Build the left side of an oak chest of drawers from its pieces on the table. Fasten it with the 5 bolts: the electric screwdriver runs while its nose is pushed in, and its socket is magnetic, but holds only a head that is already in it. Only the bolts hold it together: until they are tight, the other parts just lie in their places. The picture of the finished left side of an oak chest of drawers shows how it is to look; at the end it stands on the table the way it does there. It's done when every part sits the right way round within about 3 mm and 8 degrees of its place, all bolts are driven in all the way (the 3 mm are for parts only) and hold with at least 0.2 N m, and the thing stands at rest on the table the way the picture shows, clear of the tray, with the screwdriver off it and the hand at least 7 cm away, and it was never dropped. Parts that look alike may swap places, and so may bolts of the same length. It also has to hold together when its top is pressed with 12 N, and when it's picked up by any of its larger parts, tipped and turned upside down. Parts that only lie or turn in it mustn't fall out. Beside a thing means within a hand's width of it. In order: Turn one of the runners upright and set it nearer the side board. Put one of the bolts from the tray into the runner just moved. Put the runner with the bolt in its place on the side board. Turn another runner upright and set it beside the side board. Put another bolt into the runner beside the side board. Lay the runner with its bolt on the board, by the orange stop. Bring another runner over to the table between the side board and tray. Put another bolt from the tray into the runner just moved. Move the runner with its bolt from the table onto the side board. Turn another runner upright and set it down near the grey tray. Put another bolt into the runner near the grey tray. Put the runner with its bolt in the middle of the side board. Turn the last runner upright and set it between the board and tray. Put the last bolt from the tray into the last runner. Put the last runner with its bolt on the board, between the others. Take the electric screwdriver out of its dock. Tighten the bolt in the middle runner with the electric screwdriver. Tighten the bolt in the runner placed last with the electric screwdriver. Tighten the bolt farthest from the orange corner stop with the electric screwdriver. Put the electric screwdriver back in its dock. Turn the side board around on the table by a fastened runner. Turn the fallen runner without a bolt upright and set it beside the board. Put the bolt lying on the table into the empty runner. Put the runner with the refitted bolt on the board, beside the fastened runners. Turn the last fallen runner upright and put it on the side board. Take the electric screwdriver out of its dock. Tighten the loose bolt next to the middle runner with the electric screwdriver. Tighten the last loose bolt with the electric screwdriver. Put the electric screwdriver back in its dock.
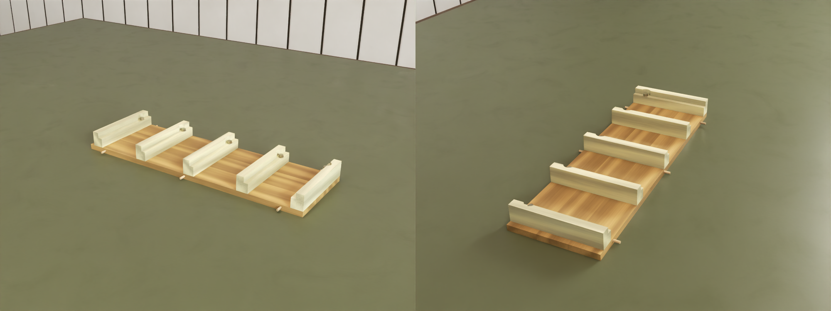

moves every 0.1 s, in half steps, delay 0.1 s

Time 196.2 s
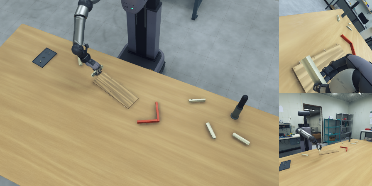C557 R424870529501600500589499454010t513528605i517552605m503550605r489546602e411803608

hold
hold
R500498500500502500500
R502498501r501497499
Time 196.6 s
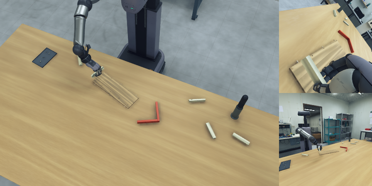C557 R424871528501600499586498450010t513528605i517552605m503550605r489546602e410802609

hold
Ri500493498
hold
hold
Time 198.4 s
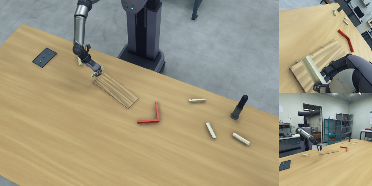C557 R424872528501600499586499450011t513528605i518552606m503550605r490546602e410803609

R502534501499494502500
R503534502
R503528502500496500500
R502518501
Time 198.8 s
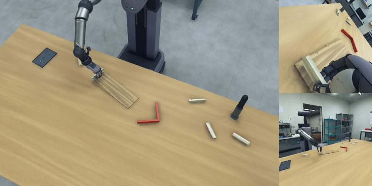C557 R424878528501600499588499452011t513528605i518552606m503550605r490546602e411807608

R502510501
hold
hold
hold
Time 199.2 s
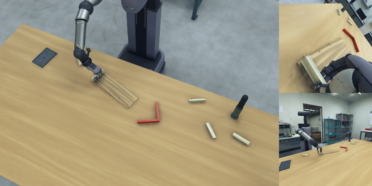C557 R424879528501600499588499452011t513528605i518552606m503550605r490546602e411808607

hold
hold
hold
hold
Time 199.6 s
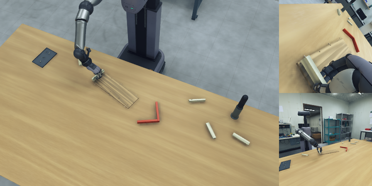C557 R424879528501600499588499452011t513528605i518552606m503550605r490546602e411809607

Rr500497498
hold
hold
hold
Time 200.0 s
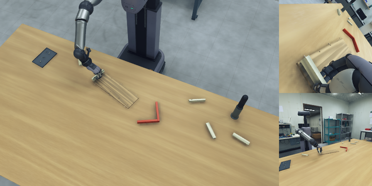C557 R424879528501600499588499452010t513528605i518552606m503550605r489546602e411809607

Rr501498499
hold
hold
Rr500498499
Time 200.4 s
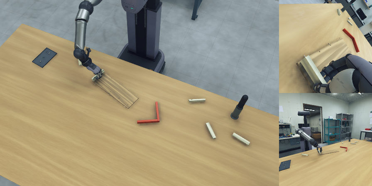C557 R424879528501600499588499452010t513528605i518552606m503550605r490547602e411808607

hold
R502500501
R503502500500498497500
R503506500
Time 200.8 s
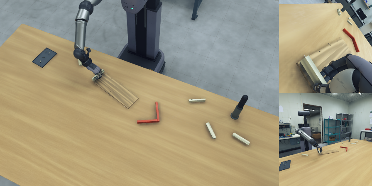C557 R424879528501600499588498452010t513528605i518552606m503550605r490547602e411809607

R504508501
R504508501
R503506502
R503506502
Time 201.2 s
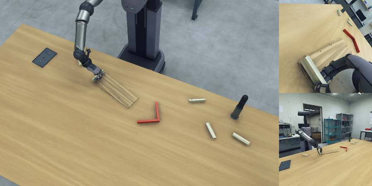C557 R425881528502600499588497453010t513528605i518552606m503550605r490547602e412811607

R502504501
hold
R503500500
R506500499i500492498
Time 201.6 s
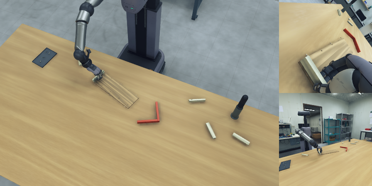C557 R425881528502600499588497453010t513528605i518552606m503550605r490547602e412811607

R506500499
hold
hold
R500500503m501498500
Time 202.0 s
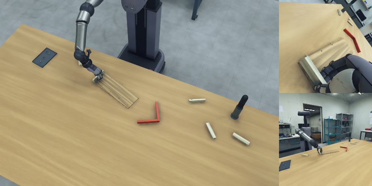C557 R425881528502600499588497453010t513528605i518551606m503550605r490547602e412811607

hold
R498500503t500513496
R498500503i499492497
hold
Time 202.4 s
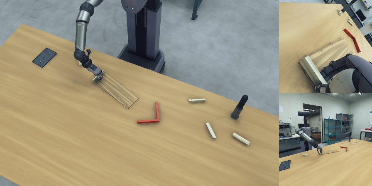C557 R425882528502600499588497453011t513528605i518551606m504550606r490547602e412811607

R502500501
Rr500498499
hold
hold
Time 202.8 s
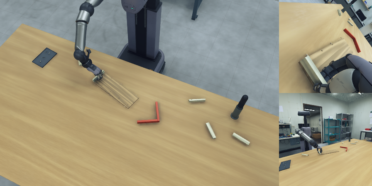C557 R425882528502600499588497453010t513528605i517551606m504550606r489547602e412811607

R502500501
Rt501513496
hold
hold
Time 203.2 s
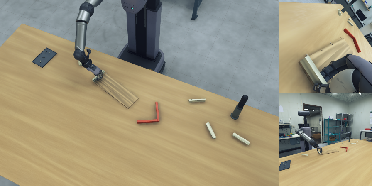C557 R425882528502600499588497453010t513528605i517551606m504550606r489547601e412811607

hold
Rm500497499
hold
hold
